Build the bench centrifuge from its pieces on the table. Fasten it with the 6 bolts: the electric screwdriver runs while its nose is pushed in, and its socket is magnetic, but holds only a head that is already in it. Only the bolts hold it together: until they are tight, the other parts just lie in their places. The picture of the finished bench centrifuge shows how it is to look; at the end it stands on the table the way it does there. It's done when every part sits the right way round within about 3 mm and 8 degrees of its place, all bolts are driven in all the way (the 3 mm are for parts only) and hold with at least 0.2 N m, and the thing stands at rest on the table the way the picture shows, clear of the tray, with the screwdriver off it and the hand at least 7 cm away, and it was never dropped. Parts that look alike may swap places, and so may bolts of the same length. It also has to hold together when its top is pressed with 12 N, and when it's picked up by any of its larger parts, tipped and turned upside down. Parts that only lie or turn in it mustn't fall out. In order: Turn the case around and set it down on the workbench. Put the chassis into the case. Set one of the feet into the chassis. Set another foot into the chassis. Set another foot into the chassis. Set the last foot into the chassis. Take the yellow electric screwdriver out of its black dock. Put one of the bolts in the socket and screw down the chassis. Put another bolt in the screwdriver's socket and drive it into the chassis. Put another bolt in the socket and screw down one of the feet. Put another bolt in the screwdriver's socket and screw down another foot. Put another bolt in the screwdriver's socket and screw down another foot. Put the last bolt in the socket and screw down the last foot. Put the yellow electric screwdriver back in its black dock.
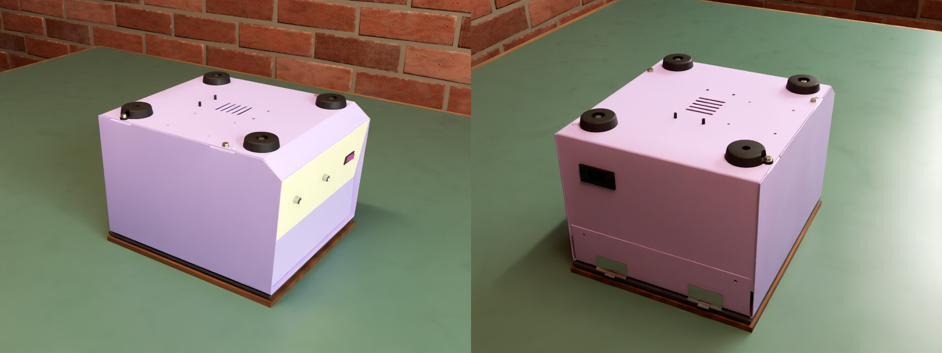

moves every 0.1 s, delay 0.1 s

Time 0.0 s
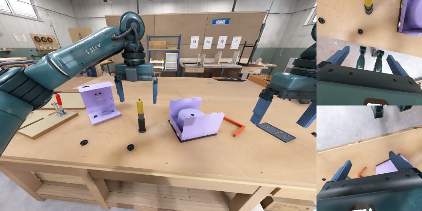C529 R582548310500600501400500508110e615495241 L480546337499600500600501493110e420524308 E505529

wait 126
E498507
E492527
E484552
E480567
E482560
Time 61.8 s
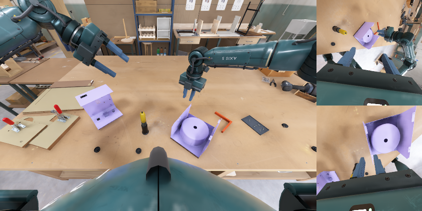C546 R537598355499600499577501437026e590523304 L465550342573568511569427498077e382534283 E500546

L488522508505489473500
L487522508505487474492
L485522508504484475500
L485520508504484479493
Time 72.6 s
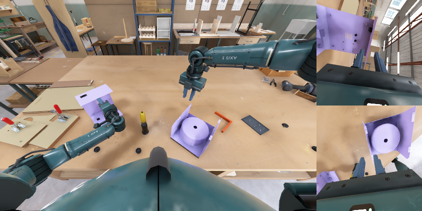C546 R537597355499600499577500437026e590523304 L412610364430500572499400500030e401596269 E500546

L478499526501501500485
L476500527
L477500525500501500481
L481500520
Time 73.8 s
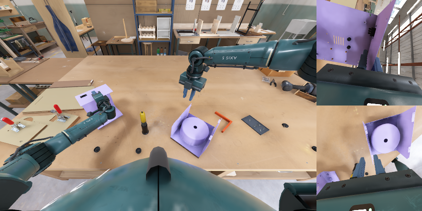C546 R537597355499600499577500437026e590523304 L395610382431500572499400499010e401591276 E500546

hold
hold
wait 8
L500499500
R500500500501500502500 L500493500
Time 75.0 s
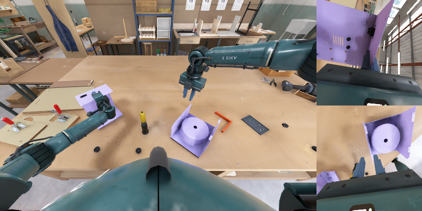C546 R537597355499600499577500437026e590523304 L395610382431500572499400499001e401591276 E500546

R500500499502500504500 L500484500
R500500497504499506500 L500473500499500499500
R500499497505499507500 L499468499498499498500e483479507
R500499497505499508500 L498474498495499495500e478466512
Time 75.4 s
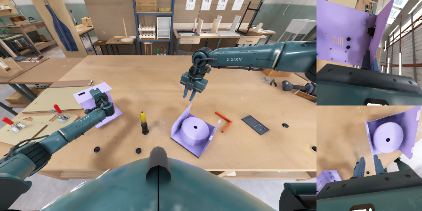C546 R537597354492600503578508437026e593524302 L396604381431504572497400502001e399589276 E500546

R500500498505499508500 L495482498493498493500e479461513
R500500497505499508500 L495486497491498491500e482460512
R500500497505499508500 L495490495490498490500e485461510
R500500497505499508500 L496491494490497489500e487462509
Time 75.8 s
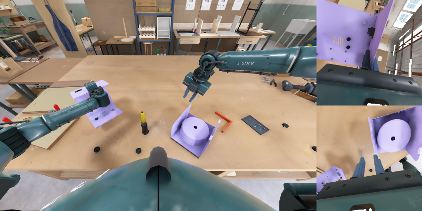C546 R537597353481598510577521439026e600525298 L394598380431523569484403516001e391574280 E500546

R500500497505499508500 L496492493490496489500e490464509
R501500497505498508500 L497492494490496489500e493466507
R501499497505498508500 L497491494490495488500e496466507
R500499497505499507500 L498490493490494487500e498466507
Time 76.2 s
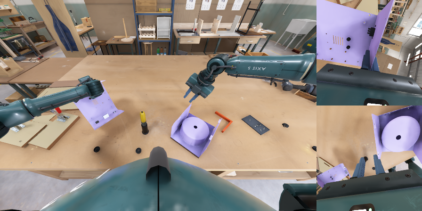C546 R537597352469594517575535443026e607528293 L393596377434546559466411531001e386559284 E500546

R500500496505499507500 L499491492490494487500e499466506
R500499497505499508500 L500490491491494488500e500466504
R500499497505499508500e512509489 L501490490491493488500e501468504
R499499497505499508500 L502491489491492487500e502470504
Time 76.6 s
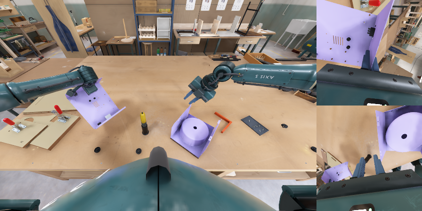C546 R537599351459588523571547447026e612532289 L393596373440566545447425539001e385547286 E500546

R500501497504499508500e511512488 L503491489491492486500e503473502
R499497498505499508500 L505489490492491486500e505472503
R500501495505499508500 L506491488492490487500e505478502
R500496497506499508500 L508487489493490487500
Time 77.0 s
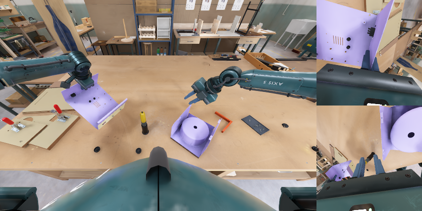C546 R536596350448581528566558452026e617534284 L394591368450582528429442540001e387533287 E500546

R500498497505499507500 L509489488494489486500
R499499497505499508500 L512490488494488486500
R499498497505499508500 L513490488495488486500
R501499496505499508500 L516490488495488487500
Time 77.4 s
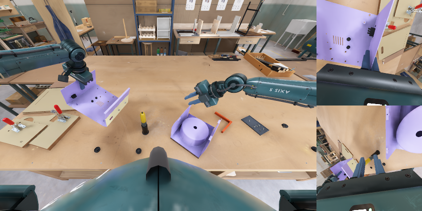C546 R536596349439572533559569458026e621538280 L398588364462591514414459530001e388530288 E500546

R500499496505498508500 L517490487496487488500
R499499496505498508500 L520491487497486488500e501496499
R500499497505499508500 L521492486498485488500
R500498497505499507500 L523492486498485488500
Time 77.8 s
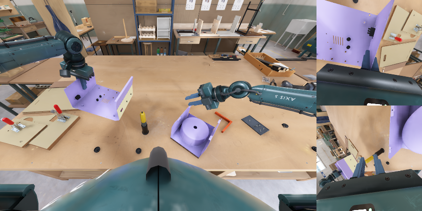C546 R536595347430562536551578464026e624541275 L406584359474597504404474513001e388528288 E500546

R499498496505499507500 L526491486499485489500
R498498495505499508500 L528492485500484490500
R498498496505499508500 L529493485500484490500
R498498496505499508500 L531493486500484490500e498498498
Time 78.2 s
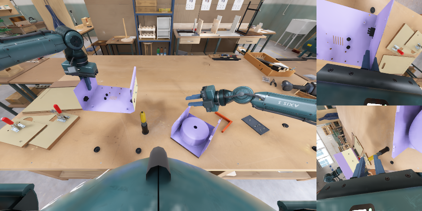C546 R535594346424551540542586471026e626546271 L416582353484599499402484489001e388527288 E500546

R498498497505499508500 L534494486501484491500
R498498498505499508500 L535495486502484492500
R498499497505499508500 L536496485501483493500
R497498498505499508500 L537495485501483493500e503497501
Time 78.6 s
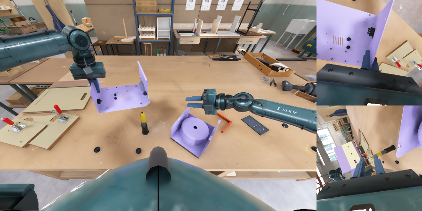C546 R534594345418539541532592478026e627552267 L430581347492600498407491464001e388527288 E500546

R497498498505499507500 L538495484502483494500
R496498498505498507500 L540495484503483494500
R496497499506498508500 L541496484503483494500
R495498500506499508500 L542498483502483495500e508495506
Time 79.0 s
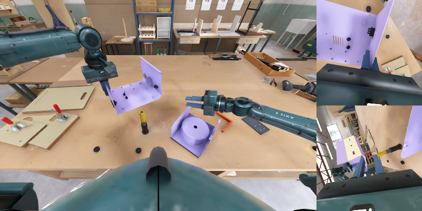C546 R533592344413527542522596485026e627559264 L446579341495600498420495441001e392525291 E500546

R495498501505499508500 L542498482502483495500
R496497501505499508500 L542498482503484496500
R496497500505499508500 L542498483503484496500
R496497500505499508500 L541499484503484496500e517494510
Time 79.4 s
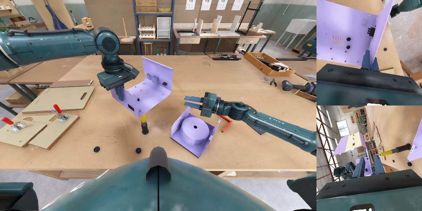C546 R531591345410511542509599494026e624570262 L466580333497600497440496420001e401522297 E500546

R497497501505499507500 L540500485503485496500
R498498501504500506500 L533499487503488497500
R499499500503500505500 L524498491503491497500
L513497496
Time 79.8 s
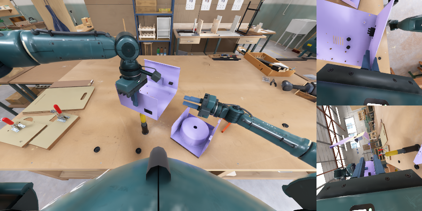C546 R530591345409501542501600499026e621576261 L478581328498600497456496410001e408521301 E500546

R499499500
hold
L500497501505500497500
L500497501506500497500
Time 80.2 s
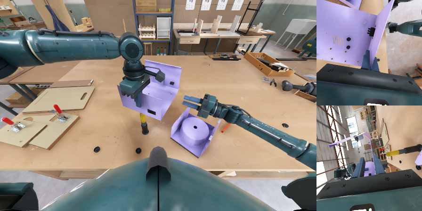C546 R530591345409499542499600500026e620578260 L480582327499600496458496410001e410521302 E500546

L500497501506500497500
hold
L501496501505500498500
hold
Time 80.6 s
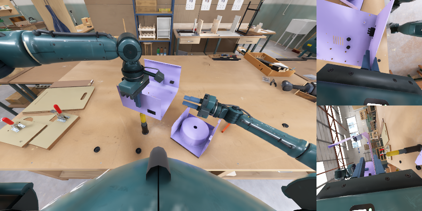C546 R530591345409499542499600500026e620578260 L480582327500600499458499409001e409521302 E500546

hold
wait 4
L501497501505500498500
hold
L500497501
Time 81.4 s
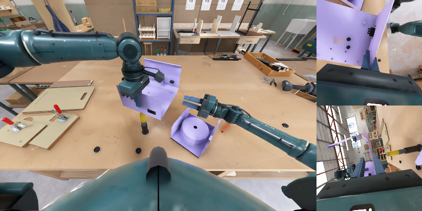C546 R530591345409499542499600500026e620578260 L480581327500600500458500409001e409521302 E500546

hold
hold
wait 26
R499500499
R493500502
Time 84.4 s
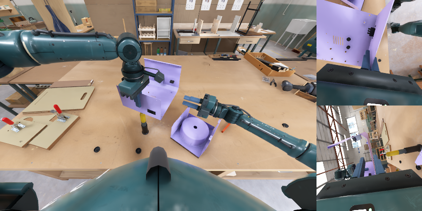C546 R530591345409499542499600500026e620578260 L480581327500600500458500409001e409521302 E500546

R485500505500500500503
R477501509
R470503511500500500489
R468502514
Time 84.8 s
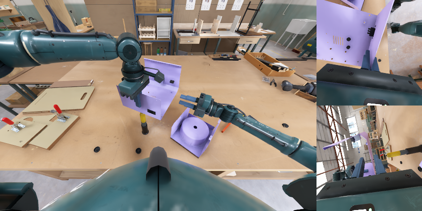C546 R524591347409499542499600500029e617580264 L480581327500600500458500409001e409521302 E500546

R470501515500500499488
R474499513
R478499510
R485500506
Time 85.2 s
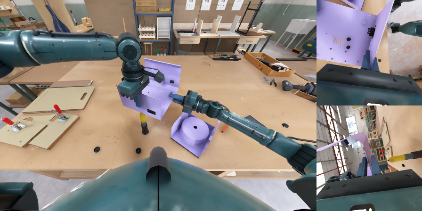C546 R511592353409500541500600500013e609583274 L480581327500600500458500409001e409521302 E500546

R490500502
R495499501
hold
hold
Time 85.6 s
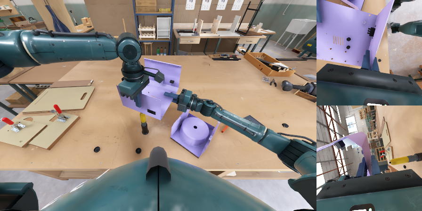C546 R506592355409500541500600500013e606583277 L480581327500600500458500409001e409521302 E500546

R501500499500500500487
hold
hold
hold
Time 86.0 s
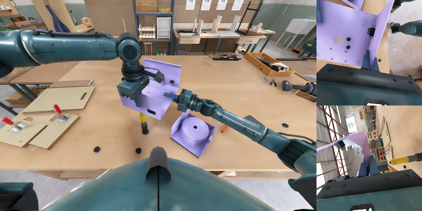C546 R506591355409500541500600500001e606583277 L480581327500600500458500409001e409521302 E500546

L501498501
hold
R500500500500500500500 L501497501504500498500
hold
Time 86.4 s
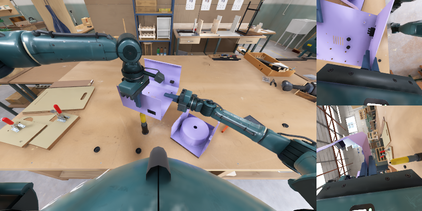C546 R506592355409500541500600500001e606584277 L480582327500600500458500409001e409521302 E500546

hold
hold
L501498500500500500523
hold
hold
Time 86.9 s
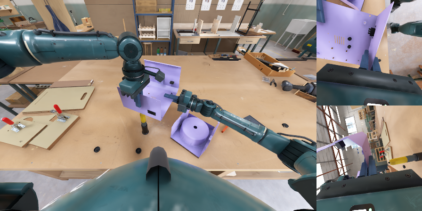C546 R506593355409501541501600499001e606584277 L481581327499600499458499409011e410521302 E500546

R499494499 L499501499
L499497499
L500482499e500489496
L501468499
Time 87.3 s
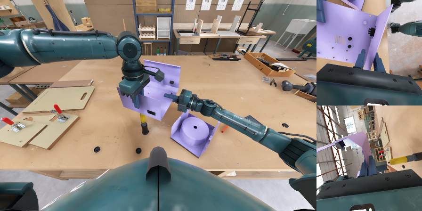C546 R506592355409502541502600499001e607582277 L480580327500600500458500409023e409521302 E500546

L501461499
L500461499500500500505
L499460500e503481494
L500464500
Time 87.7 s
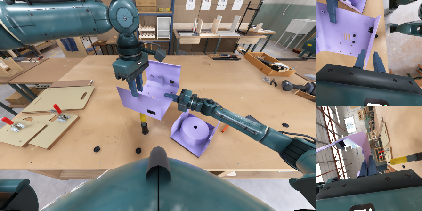C546 R506592355409502541502600499001e607582277 L481563327500600500458500409028e410514300 E500546

L501478499500500500497
hold
hold
hold
L500500499
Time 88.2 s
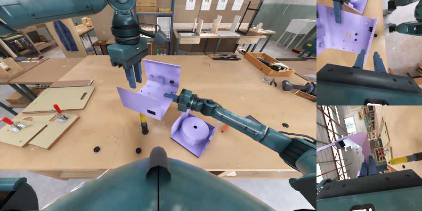C546 R506592355409502541502600499001e607582277 L481556327500600500458500409025e411509298 E500546

hold
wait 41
L498499499499500498500
L495497499497500496500
L490496499495501493500
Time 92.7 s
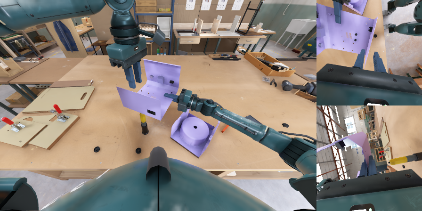C546 R506592355409502541502600499001e607582277 L480556327502600499458500409025e410509298 E500546

L487496498493501491500
L486495497492500490500
L486493497492500490500
L486493497492500490500
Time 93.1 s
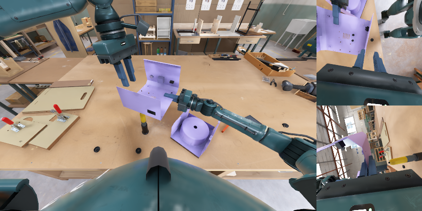C546 R506592355409502541502600499001e607582277 L475554326515598489457496410025e403514296 E500546

L486493497492500490500
R500492500 L485494497492500490500
R500485500 L485493496491500489500
R500478500500502501500 L486494496491499490500e485508491
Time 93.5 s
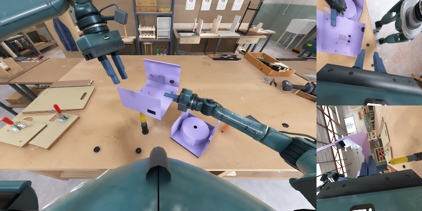C546 R506591355409502541502600499001e607582277 L469551325530593478456493411025e396519292 E500546

R500476500499504499500 L486494496492498490500
R501479500497507497500 L487494495492498490500
R501485500495509496500 L486494495492498490500
R500490501495510494500 L487495495491498491500
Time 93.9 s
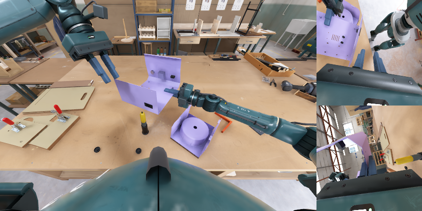C546 R507584356413509549507600494001e611572281 L463549323545583468457488411025e390524289 E500546

R500491502495511493500 L488496495491498491500
R501491502494512493500 L489497494491497490500
R501490502494512493500 L490499494492497491500
R501490502494511493500 L491501494492496491500
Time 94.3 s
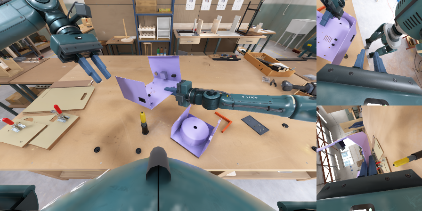C546 R507583357426527562519596480001e613549289 L458548321557571460458483411025e385528285 E500546

R501491502493511494500 L492502494491496491500
R502492501492512494500 L492503493491496491500
R502492500492512495500 L493505493491496491500
R502492500492512495500 L494507493491496491500
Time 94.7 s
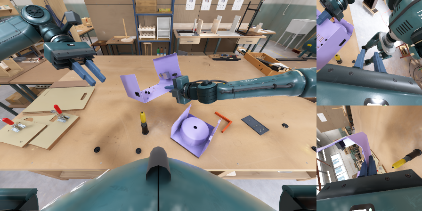C546 R508582357444546569526589462001e606530295 L455549319568558455461477411025e381533280 E500546

R501493500492511495500 L496507493491495492500
R502493500492511496500 L497508494491495492500
R502493500492512496500 L497509495491495492500
R502493499491513497500 L499511495491495492500
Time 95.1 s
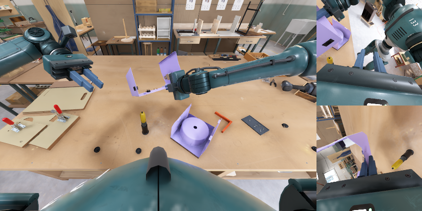C546 R509580358462562569526579444001e596516298 L453552316578542454464470412025e377538275 E500546

R501493498491512497500 L500511495492494492500
R501493497491512497500 L501512496491494493500
R501493497491512498500e480486501 L502512497491494493500
R501493497491512498500 L503513497491494493500e496517491
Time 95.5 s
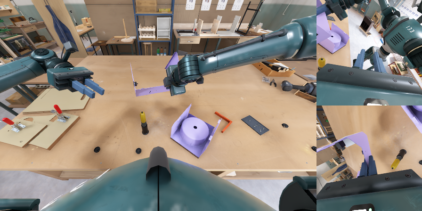C546 R509579357481576562519565426001e587508300 L453557315586527456467462413025e374543271 E500546

R502493497491512499500 L502513497491494493500
R501493496491513499500 L502512498491493493500
R500492497491513499500 L503512499491493494500
R499494496490512500500 L503513499491493494500
